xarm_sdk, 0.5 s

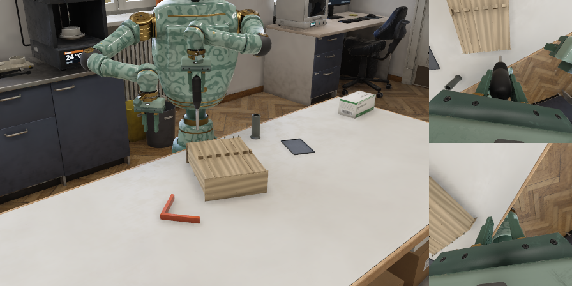R 472 -249 169, 0 0 -100, -34 -94 0, 32. L 440 -62 309, 0 0 -100, -25 -97 0, 35. Base. Camera 2106 -326 834, -89 18 -41, 20 98 0
right.set_servo_cartesian([472.0, -249.3, 168.8, -179.8, -0.1, -20.1])
right.set_gripper_position(246)
left.set_servo_cartesian([440.3, -62.4, 309.1, 179.9, -0.2, -14.6])
left.set_gripper_position(272)
base.move(0.0, 0.0, 0.0)

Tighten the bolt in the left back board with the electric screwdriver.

right.set_servo_cartesian([471.3, -248.9, 169.3, -179.8, -0.1, -20.1])
left.set_servo_cartesian([439.7, -62.1, 310.4, 179.9, -0.2, -14.6])
left.set_gripper_position(2)
base.move(21.2, -16.6, -1.5)
